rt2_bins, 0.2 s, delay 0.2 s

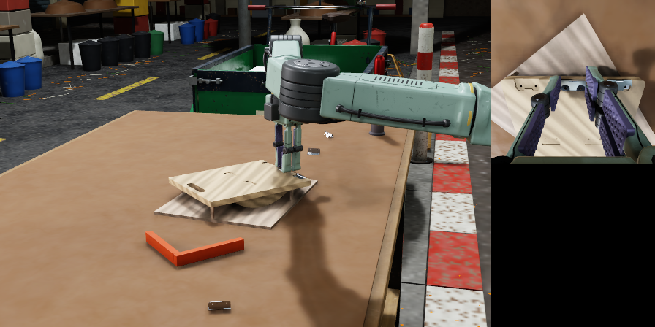R 702 -333 62, 0 0 -100, -74 68 0, 31. Base. Camera 382 1092 483, 27 -92 -28, -96 -27 -2

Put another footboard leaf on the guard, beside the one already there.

0 127 127 128 128 128 128 209 128 128 128
